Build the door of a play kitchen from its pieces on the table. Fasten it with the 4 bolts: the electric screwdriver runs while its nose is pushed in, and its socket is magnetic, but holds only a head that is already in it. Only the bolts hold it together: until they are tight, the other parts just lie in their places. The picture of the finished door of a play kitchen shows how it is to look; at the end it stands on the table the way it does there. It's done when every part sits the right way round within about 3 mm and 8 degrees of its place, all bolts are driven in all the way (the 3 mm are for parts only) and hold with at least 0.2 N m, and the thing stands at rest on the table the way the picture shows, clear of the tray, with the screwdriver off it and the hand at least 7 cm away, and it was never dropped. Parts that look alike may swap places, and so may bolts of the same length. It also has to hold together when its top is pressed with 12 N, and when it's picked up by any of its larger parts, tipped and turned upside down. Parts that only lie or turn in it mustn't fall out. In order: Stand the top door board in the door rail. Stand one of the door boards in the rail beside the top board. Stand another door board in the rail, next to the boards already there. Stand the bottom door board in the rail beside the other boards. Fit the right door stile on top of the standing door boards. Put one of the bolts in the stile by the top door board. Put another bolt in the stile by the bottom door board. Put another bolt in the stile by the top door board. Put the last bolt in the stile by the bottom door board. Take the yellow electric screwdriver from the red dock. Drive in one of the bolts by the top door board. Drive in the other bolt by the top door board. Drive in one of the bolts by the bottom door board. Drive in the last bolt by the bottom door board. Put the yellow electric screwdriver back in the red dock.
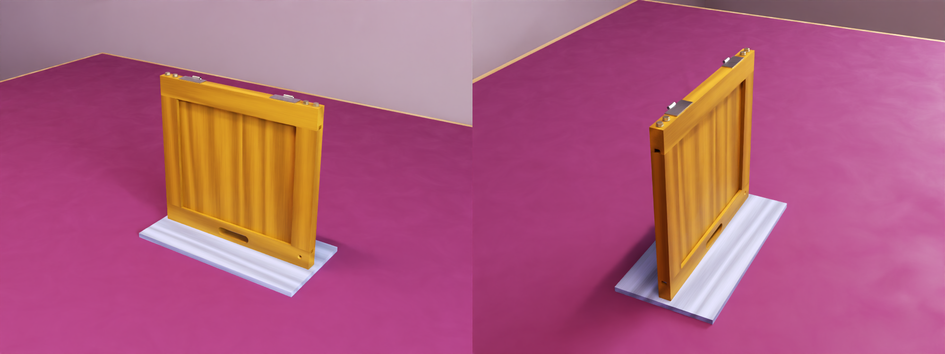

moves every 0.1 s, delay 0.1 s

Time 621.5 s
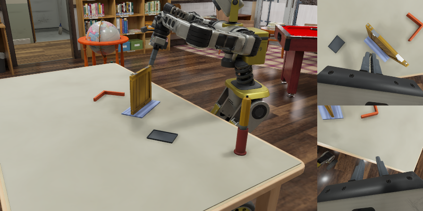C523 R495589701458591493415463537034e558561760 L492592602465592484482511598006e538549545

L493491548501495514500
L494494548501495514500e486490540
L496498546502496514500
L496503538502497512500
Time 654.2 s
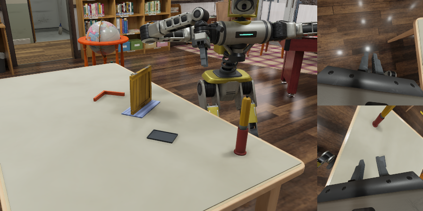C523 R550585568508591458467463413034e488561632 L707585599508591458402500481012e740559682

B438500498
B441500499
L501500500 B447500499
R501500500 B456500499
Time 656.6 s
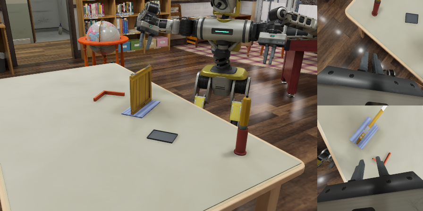C523 R478585656477590464415463462034e478564743 L611585567476591465417500556012e688555598

R500500500 L500500500 B523498419
L502500500 B522498421
R500500497500499500500 L504499500500499500500 B521499424
R501500495 L505499500 B521499428
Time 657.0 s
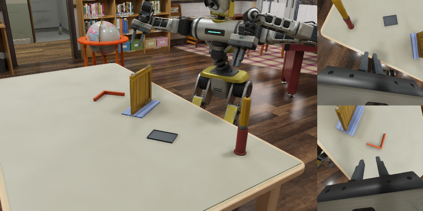C523 R467585678468590471408463484034e488564762 L575585560468590471433500574012e658555572

R501500493500498500500 L507500499500498500500 B519499433
R499500492 L508500498500498500500 B518499438
R499500491500498500500 L509500498500498500500 B516499444
R499500489500497500500 L511500497500498500500 B514499451
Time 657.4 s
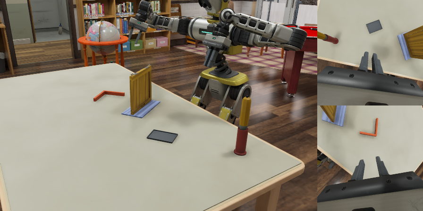C523 R462585693464590476407463499034e494564771 L550585559465591477445500584012e638556559

R498500487500497500500 L512500497500497500500 B512499459
R498500486500497500500 L513499496500497500500 B510500466
R498500486500497500500 L514500494500497500500 B507500474
R498500485500497500500 L515500494500497500500 B505500482
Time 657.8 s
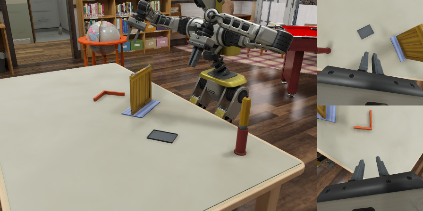C523 R459585701463590480407463507034e498562777 L534585560463591480454500589012e620558551

R497499485500496500500 L515500495500496500500 B503500491
R497500484500496500500 L515500494500496500500
R498500486500497500500 L513500495500497500500
R499500490500498500500 L510500497500498500500
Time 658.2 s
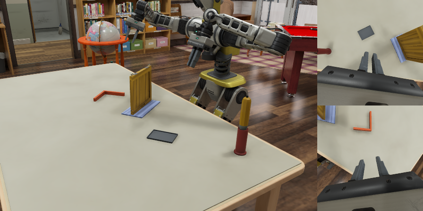C523 R457585697463590479407463505034e495561774 L536585558463591479451500587012e622559551

hold
L501500499
R500500500
hold
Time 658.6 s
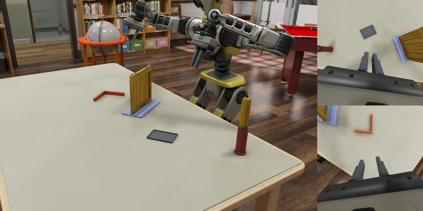C523 R457585695464591478407463503034e493561772 L539585557463591478450500586012e625560552

hold
R500500499500499500500 L501500500500499500500
hold
R500500501500501500500 L499500500500501500500
R500500501500501500500 L499500500500501500500
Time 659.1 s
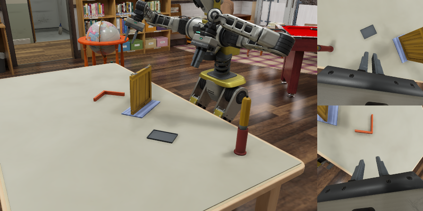C523 R457585695464591478407463503034e493561772 L539585557463591478450500586012e625560552

R500499500 L500499500
R500494500e500494500 L500494500e500494500
R500487500e500486500 L500487500e500486500
R500480500e500479500 L500480500e500479500
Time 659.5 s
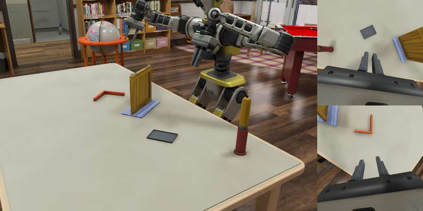C523 R457582695464591478407463503034e493558772 L539582557463591478450500587012e625557552

R500475500e500474500 L500475500e500474500
R500470500e500470500 L500471500e500470500
R500468500e500468500 L500468500e500468500
R500469500e500468501 L500468500e500468500
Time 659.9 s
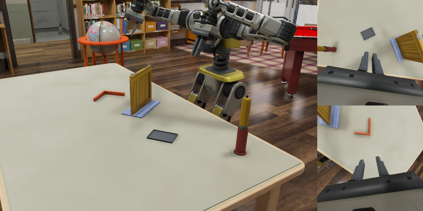C523 R457571695464591478407463503034e493549772 L539571557463591478450500586012e625548552

R500471500e500470501 L500471500e500470499
R500475500e499474501 L500475500e500474499
R500481500e499480501 L500481500e500480498
R500488500 L500488500
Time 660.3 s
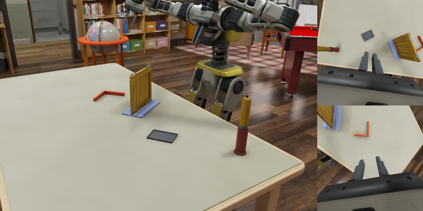C523 R457559695464591478407463503034e493537772 L539559557463591478450500587012e625535552

hold
hold
hold
hold
hold
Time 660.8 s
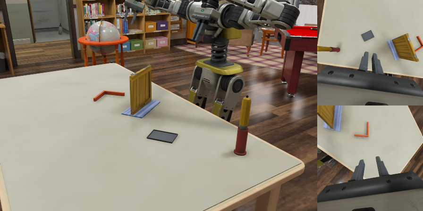C523 R457558695464591478407463503034e493534772 L539557557463591479450500587012e625533552

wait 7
L504503494501499499504
L512509483503497498500
L520515472505495496509
L526519467506494495500
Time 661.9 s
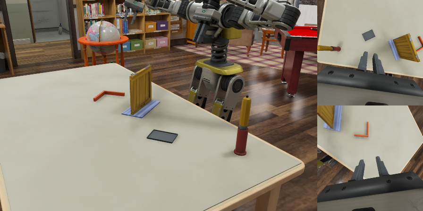C523 R457558695464591478407463503034e493534772 L542560552466592480447499585023e629536553

L528522465506493494506
L528523464506493494500
L528523462506493494506
L528523460505493493500
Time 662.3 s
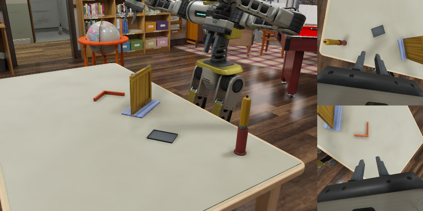C523 R457557695464590478407463503034e493534772 L554569537476596486439496579035e635541556

L528523460505492493506
L527522462505492493500
L526521463505492493506
L526521462504493493500
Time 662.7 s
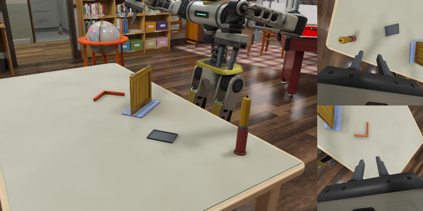C523 R457557695464590478407463503034e493534772 L566579520487599493430496571047e636541556

L526522463504493493505
L525521466504493494500
L520516472503494495500
L514511480502496496500
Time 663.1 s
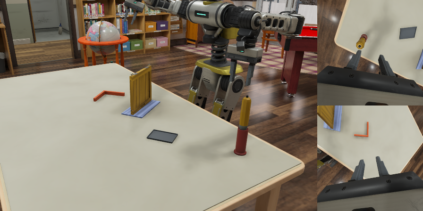C523 R457557695464590478407463503034e493534772 L577588505497600499423498563051e631540554

L508506488500498497500
hold
L501500499500499500505
L500500500
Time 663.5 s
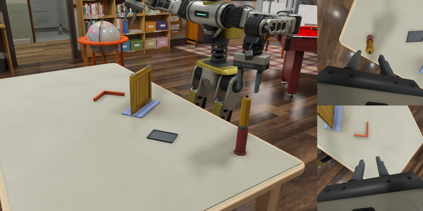C523 R457557695464590478407463503034e493534772 L581590500500600500421500561053e630540553

L499500500500500500500
hold
hold
hold
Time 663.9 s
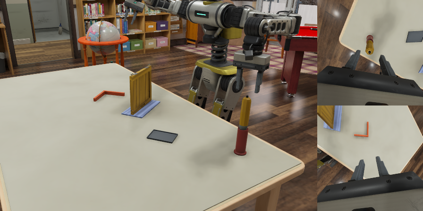C523 R457557695464591478407463503034e493534772 L580590500500600500421500561056e629540553

L500500500500500500503
hold
L500500500500500500494
hold
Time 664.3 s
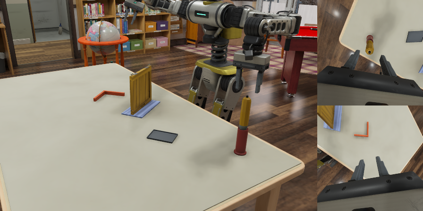C523 R457557695464591478407463503034e493534772 L580590500500600500421500561053e629540553

hold
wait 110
R500501499500500500503 L500501500500500500497
R502510490499497498500 L500509501500500500507
R504521479498494495491 L501518502500499500495
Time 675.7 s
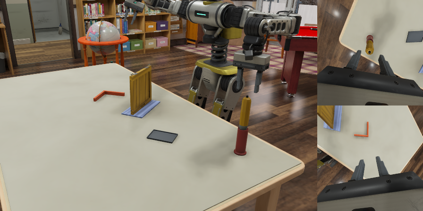C523 R457558694464591478407464503037e493534772 L580591500500600500421500561050e630540553

R505531471498492493500 L501524502
R506537467498490493490 L501527502
R506539465497490492500 L500526501
R507538465496490492497 L500525500
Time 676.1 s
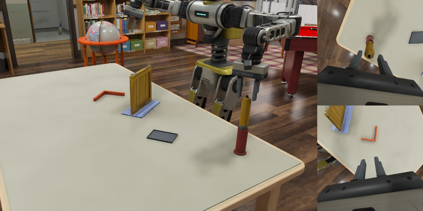C523 R460572681477593471404473491025e487535765 L581601501500600500420500560045e630542554

R506537465496489492500 L499522499
R505537465495489493497 L499519500500500501500
R504536464495490493500e484506476 L499514500
R503535464495490493496 L499509499
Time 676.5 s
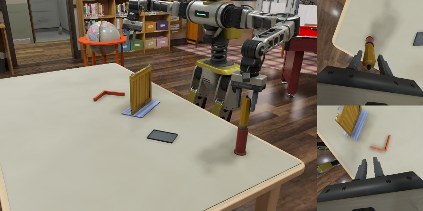C523 R462586668491593464404483479019e481538759 L580610501500600500420499560045e629542553

R504534464495490493500 L500505499
R507535465495490493497 L501503499500500500460
R508535465494490493500 L501502500500500500460
R508536464493490493497 L500501500500500500460
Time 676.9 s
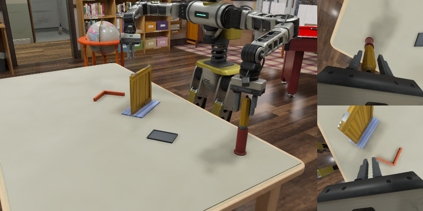C523 R465604651509590457407492464012e473545743 L581613501499600500420500560030e629543553

R505537463493490493500 L498500501500500500500
R503537464494490494500
R503535464493490494500
R503533464493490494500 L499499501
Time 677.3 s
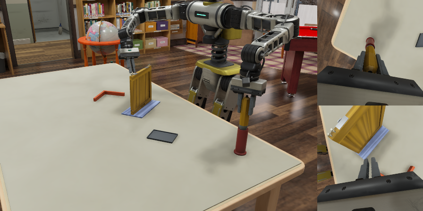C523 R467618637523585453412497452009e471553731 L581613501500600499420501560030e629543553

R504535465493491494500 L499490501
R505536466493491494491 L499479500
R504534470493492494500 L499468499
R502532473493493495500 L500464500
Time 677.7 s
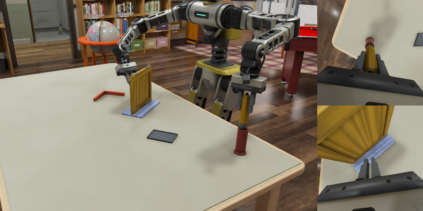C523 R469635620540576449421500439000e475571709 L581607501500600500420500560030e630543553

R503527479495495497500 L500461501
R505521486497497498500 L501461501
R504516492 L500462502
R504514495 L498464504
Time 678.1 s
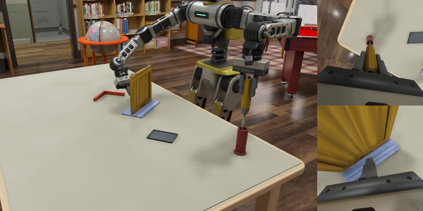C523 R471646612547571447425500434000e481578697 L581591501500600500420500560030e630541554

R503511497 L489470510e496493498
R502510498 L478477517
R501508498 L468483523
R500507499 L463487528
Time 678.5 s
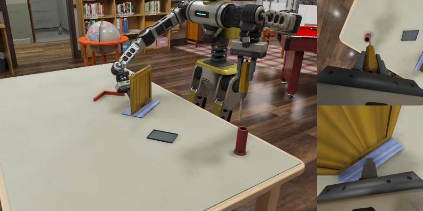C523 R472650611547571447425500434000e484580692 L574579506500600500420500560030e627539553

R500504500 L460489530
R500503501 L460490529e482492495
R500504500 L461490529
R500505500 L462488530
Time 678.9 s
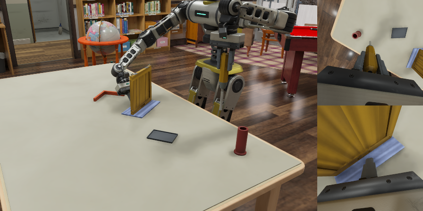C523 R472651611547570447425500434000e485580691 L560575517500600500420500560030e622537551

L462489531
L461489530e473489497
L460488530
L459485530
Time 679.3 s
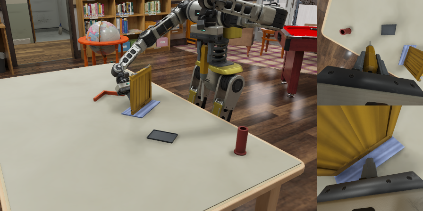C523 R472651611547570447425500434000e485581692 L541570532500600499420500560030e607532548

L460488529
L462491527
L462491528
L462490530
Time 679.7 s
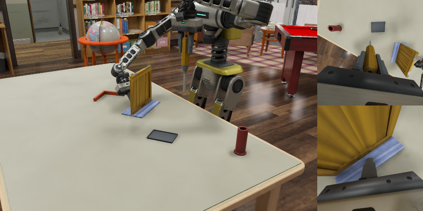C523 R472651611547570447425500434000e485581692 L524565544500600499420500560030e592528549

L462491530e465488508
L462492529
L460491529
L457490530
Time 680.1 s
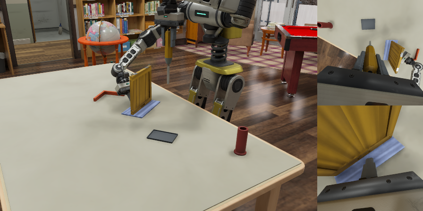C523 R472651611547570447425500434000e486580691 L508562557500600500420500560030e575523554

L457488530
L460489529e462489526
L461490529
L461491529
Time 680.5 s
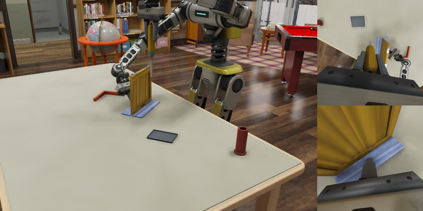C523 R472651611547570447425500434000e485580691 L490557570500600500420500560030e557520565

L462493530
L466494528
L473497521
L480501513
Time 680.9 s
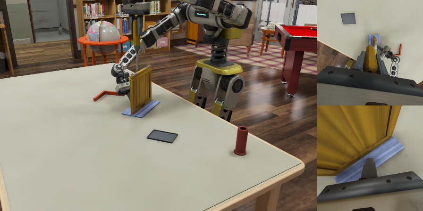C523 R472651611547570447425500434000e485580691 L475554583500600500420500560030e543518580

L488507506
L495511501
L499510499
L500507499
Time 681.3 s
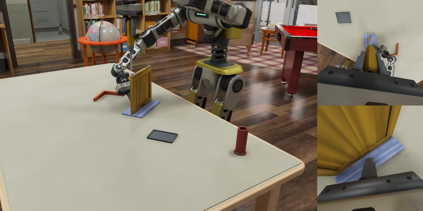C523 R472651611547570447425500434000e485580691 L470557586500600500420500560030e540520583

L500503500
hold
hold
hold
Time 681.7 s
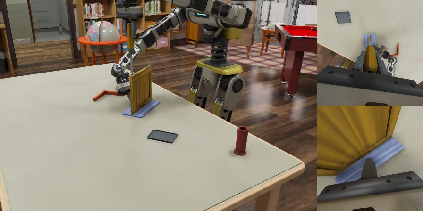C523 R472651611547570447425500434000e485580691 L470559586500600500420500560030e541521582

hold
hold
hold
hold
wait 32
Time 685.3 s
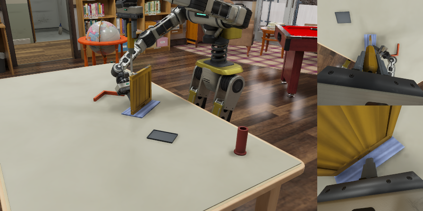C523 R472651611547570447425500434000e485580691 L470559586500600500420500560030e541521582

hold
hold
hold
hold
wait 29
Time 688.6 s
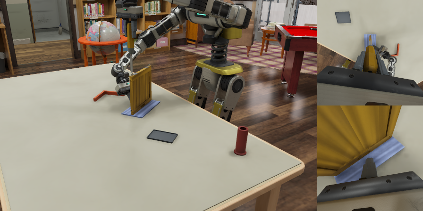C523 R472651611547570447425500434000e485580691 L470559586500600500420500560030e541521582

hold
hold
hold
hold
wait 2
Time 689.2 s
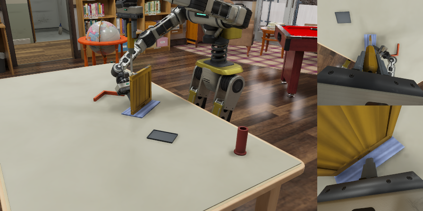C523 R472651611547570447425500434000e485580691 L470559586500600500420500560030e541521582

hold
hold
hold
hold
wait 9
